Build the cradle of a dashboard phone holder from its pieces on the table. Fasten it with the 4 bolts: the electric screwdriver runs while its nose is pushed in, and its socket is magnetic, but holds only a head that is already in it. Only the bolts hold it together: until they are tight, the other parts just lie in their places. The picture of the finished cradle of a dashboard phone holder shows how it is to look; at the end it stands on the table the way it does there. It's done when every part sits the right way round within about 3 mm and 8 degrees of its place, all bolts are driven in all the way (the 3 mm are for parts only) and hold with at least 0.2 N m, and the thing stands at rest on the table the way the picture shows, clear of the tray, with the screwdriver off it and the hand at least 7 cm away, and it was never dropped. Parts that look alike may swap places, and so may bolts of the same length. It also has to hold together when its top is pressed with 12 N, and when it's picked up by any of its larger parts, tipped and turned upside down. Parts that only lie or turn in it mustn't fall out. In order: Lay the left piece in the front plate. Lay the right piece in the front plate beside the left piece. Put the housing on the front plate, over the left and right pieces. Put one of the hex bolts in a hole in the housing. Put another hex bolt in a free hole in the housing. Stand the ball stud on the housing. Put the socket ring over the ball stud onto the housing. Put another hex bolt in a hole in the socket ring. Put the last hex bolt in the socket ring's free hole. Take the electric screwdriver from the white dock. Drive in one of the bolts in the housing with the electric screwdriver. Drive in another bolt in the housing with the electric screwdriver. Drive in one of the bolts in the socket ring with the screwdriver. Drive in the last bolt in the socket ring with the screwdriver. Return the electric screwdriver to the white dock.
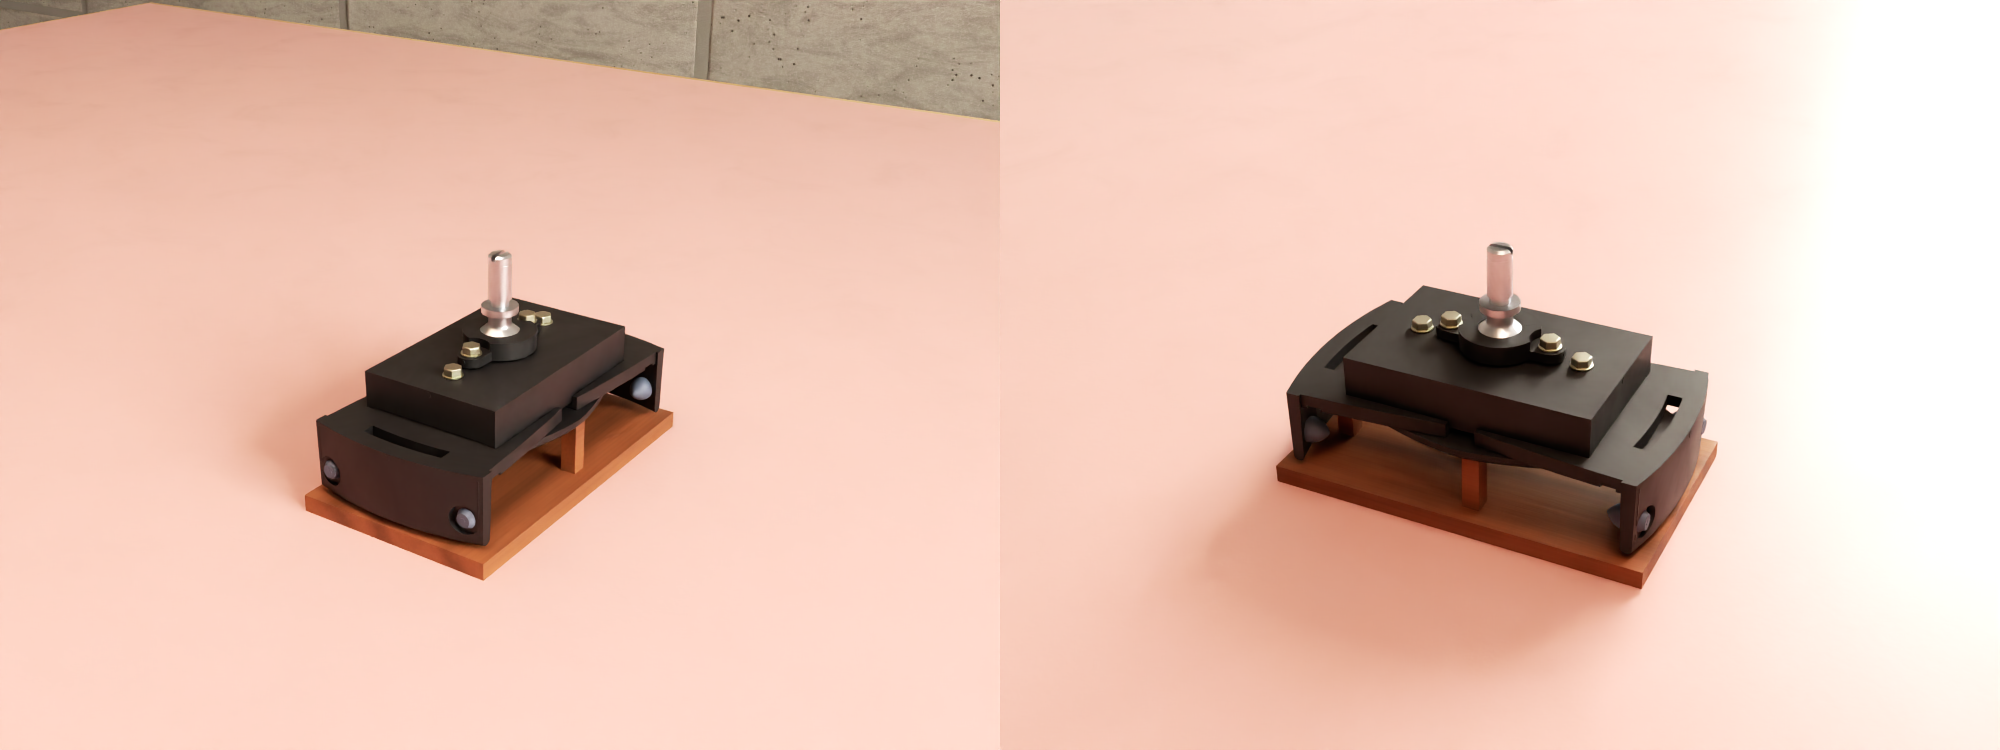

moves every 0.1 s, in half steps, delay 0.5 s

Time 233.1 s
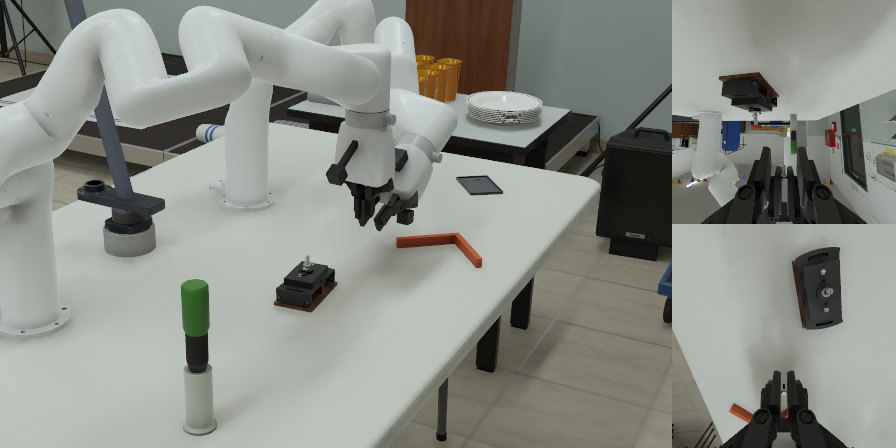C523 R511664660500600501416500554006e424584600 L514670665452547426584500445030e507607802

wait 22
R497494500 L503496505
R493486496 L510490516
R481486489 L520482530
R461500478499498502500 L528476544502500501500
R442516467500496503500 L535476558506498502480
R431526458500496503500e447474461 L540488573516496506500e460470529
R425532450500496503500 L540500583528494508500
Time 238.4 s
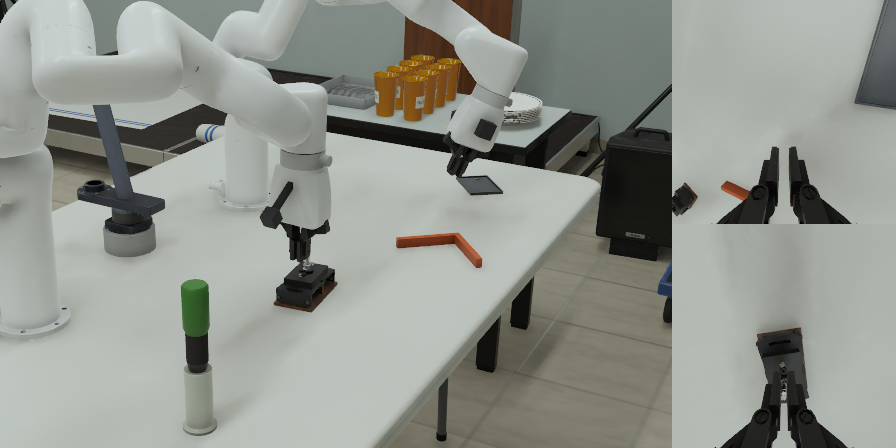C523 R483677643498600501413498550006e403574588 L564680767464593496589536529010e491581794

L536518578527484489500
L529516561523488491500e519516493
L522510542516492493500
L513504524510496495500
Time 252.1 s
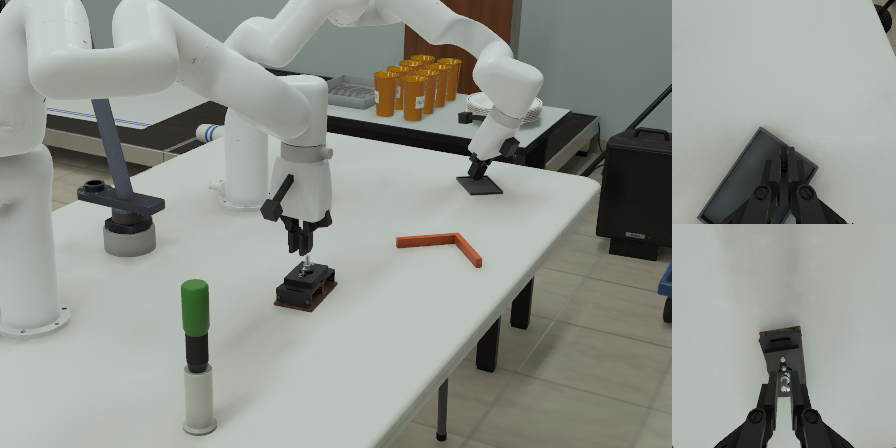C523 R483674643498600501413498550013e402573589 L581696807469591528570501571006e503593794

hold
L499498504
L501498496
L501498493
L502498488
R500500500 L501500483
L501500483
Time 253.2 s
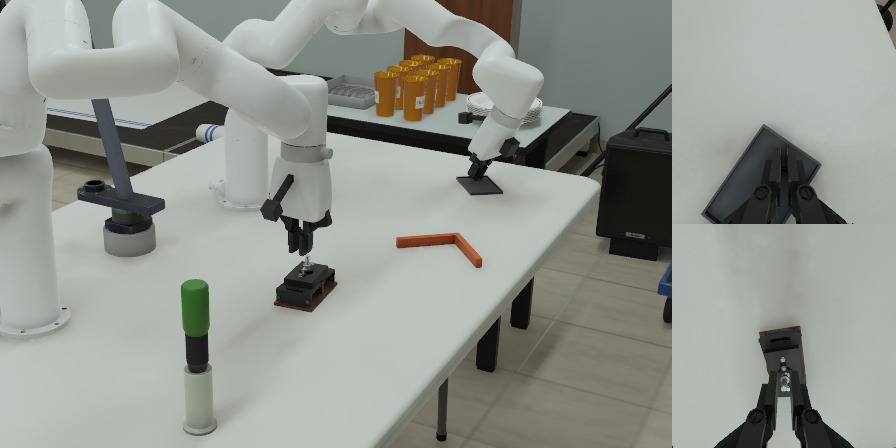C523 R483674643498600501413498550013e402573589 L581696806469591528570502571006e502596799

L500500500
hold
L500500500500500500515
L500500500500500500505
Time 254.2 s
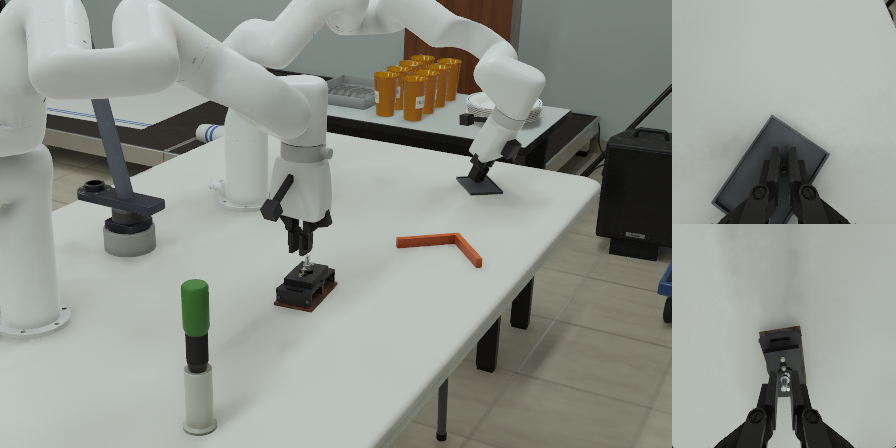C523 R483674643498600501413498550013e402573589 L581696803469591528570501571017e503596798

R495490478500500500540 L500480500498500496500
R492480454500502500540 L499466502492500491503
R488472437500502500535e454492477 L496462502484500484500
R486464420 L495468506480498480500
R483458412500504500500 L496474505477500478496
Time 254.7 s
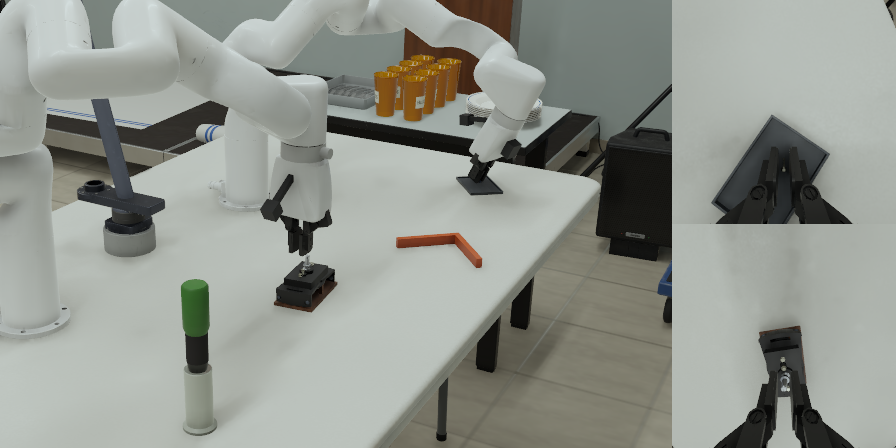C523 R483674643498600501413498550013e401573589 L581696803469591528570501571011e503596799

R479454410e433502467 L497482500478500479500
R477456413500502500500 L499488504484500484500
R479456410500504500500e442512467 L500494500491500492505
R483458412 L500498500
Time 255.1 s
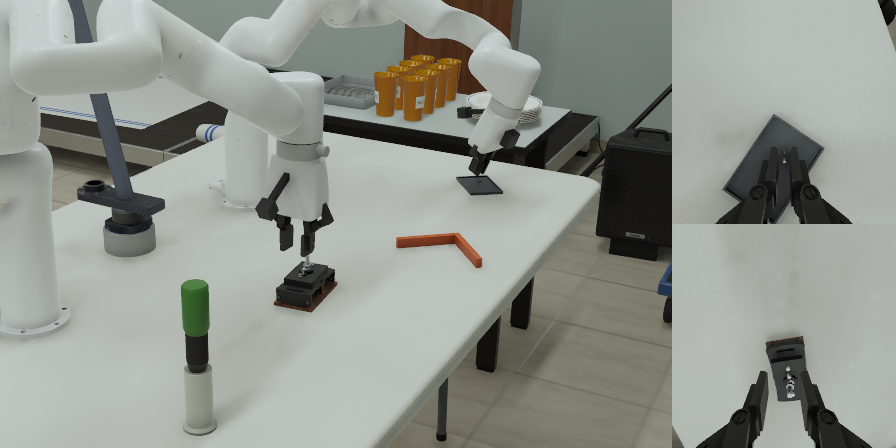C523 R481670633498600501414498551042e393571585 L580689803477595522570501571014e495590802

R486462415500502500500e457514477
R486466423500502500500
R488474440
R493482465e485506493
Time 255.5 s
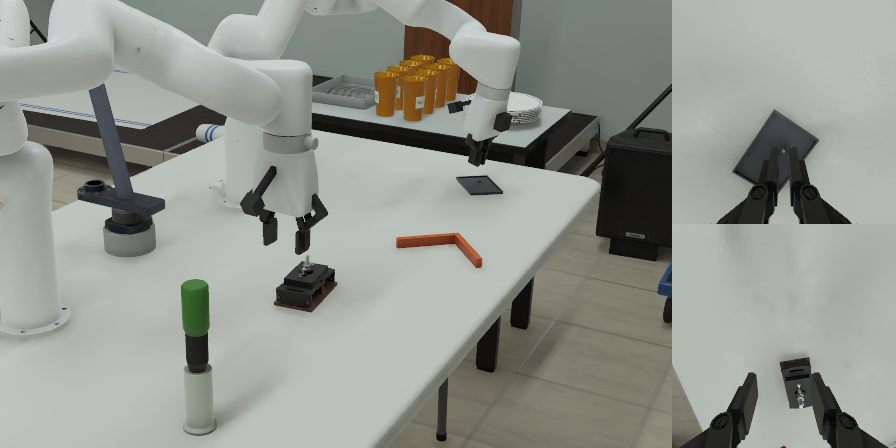C523 R477660615500600501415499552054e379572578 L580686803489599510570501571009e487586806

R495492481499502502500 L499500502
R499496492
hold
hold
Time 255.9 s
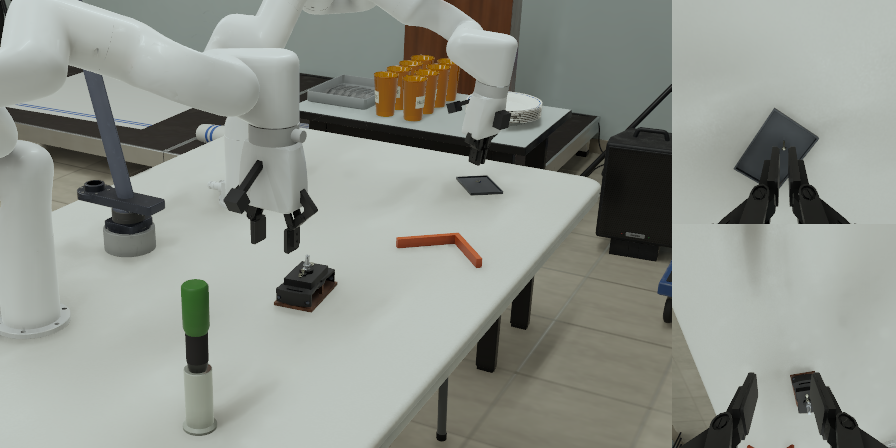C523 R474653598501600501416500554054e370575574 L580686803489599509570501571009e487586806

hold
R500500500 L500500500
hold
hold
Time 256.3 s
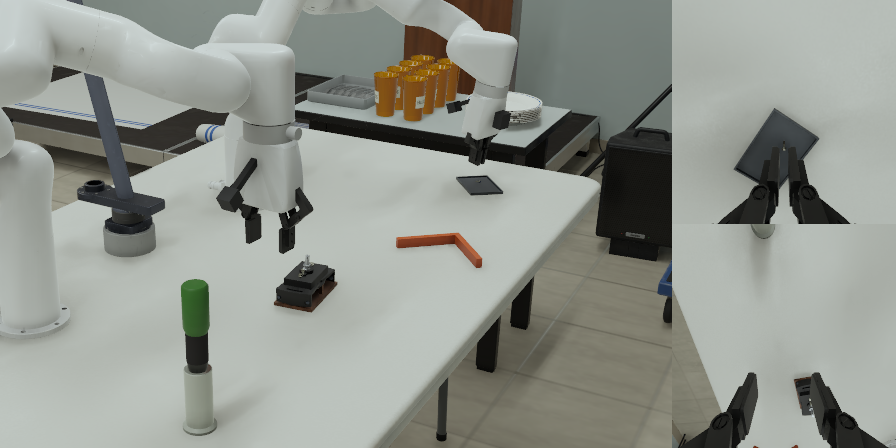C523 R473651595500600501416500555054e369575574 L580686803489599509570501571009e487586806

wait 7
L500504500
L497516503
L495530506498498499500
L494540508
L495540506
L497534500
L500524500
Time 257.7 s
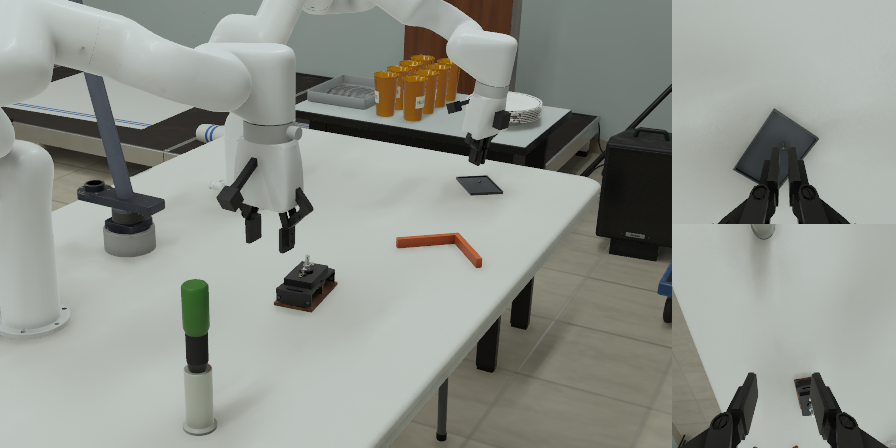C523 R474651595500600501416500555054e370575574 L580686804490599509570501571009e487586806

hold
L500504500
hold
hold
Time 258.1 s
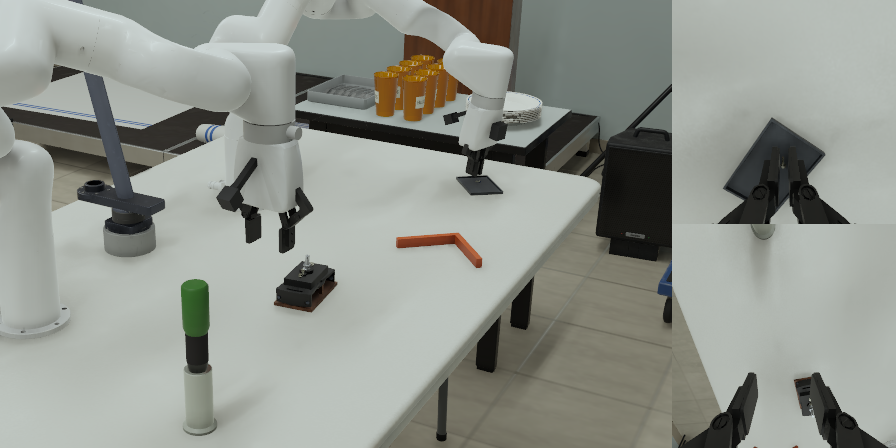C523 R473651595500600501416500555054e370575574 L579694805490599508570501572009e488589808

hold
hold
L500502497
L500504497
hold
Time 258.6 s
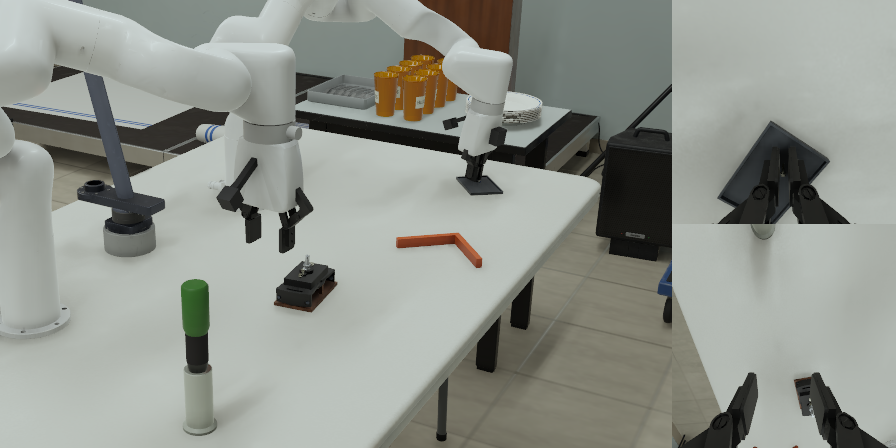C523 R473651595500600501416500555054e370575574 L579696805490599508570501572009e489590809

L500504500
hold
L500504500
L500504500500500500491
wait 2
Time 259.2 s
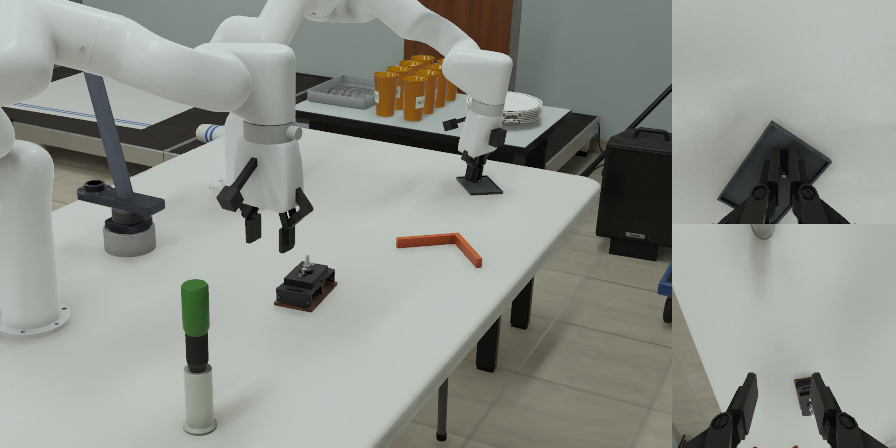C523 R473651595500600501416500555054e370575574 L579697804490599508570501572009e489590809

hold
L498498499
L498500499
L500506500
hold
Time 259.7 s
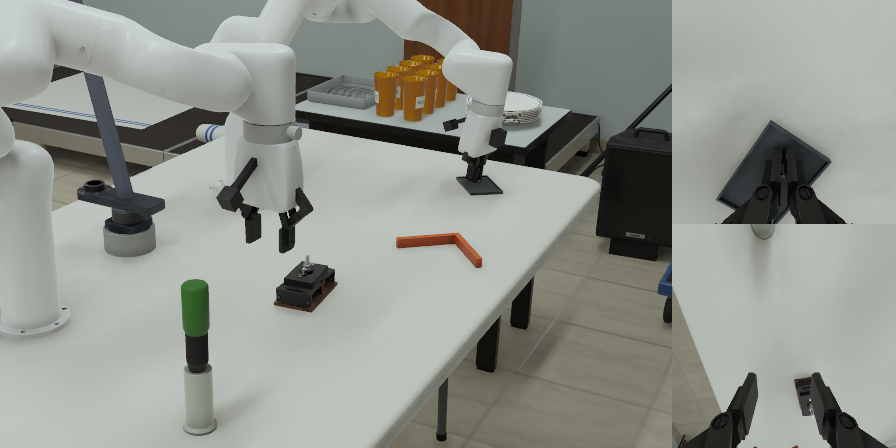C523 R473651595500600501416500555054e370575574 L579697804490599508570501572002e489590809

hold
hold
hold
Le498510512
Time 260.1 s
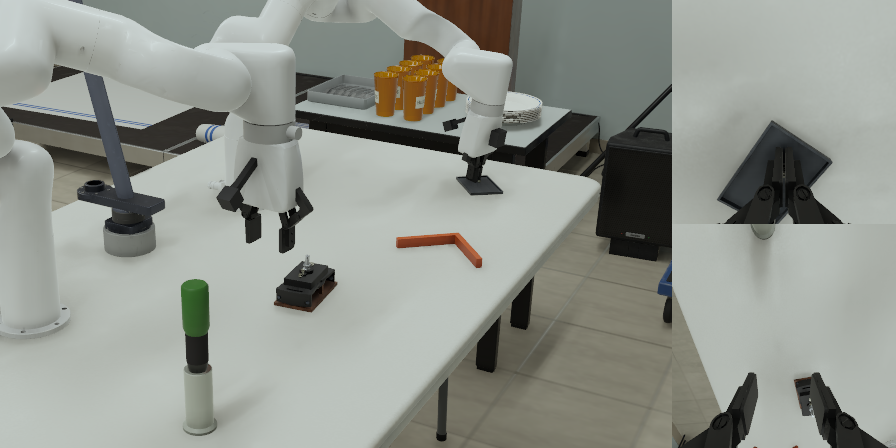C523 R473651595500600501416500555054e370575574 L579697804490599508570501572002e489590809

R502500501 L497504500
R505500507 L499492502
R510500513 L497474500
R512500520 L497448495499502502500
R515500523501500498500 L493434481496506502500
R518500531e520500501 L477450449488514508500
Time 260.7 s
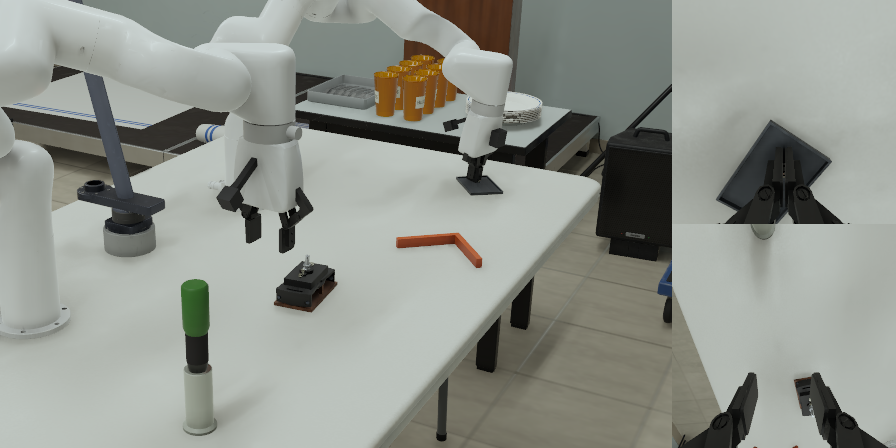C523 R474651595500600501416500555054e370575574 L579697804490599508570501572002e489591810

R523498538503500497500 L462474421481520510500
R525500545 L452490402477524512500
R526500543504500498500 L452490399475526511500
R527500549e532496511 L448492391471528510500
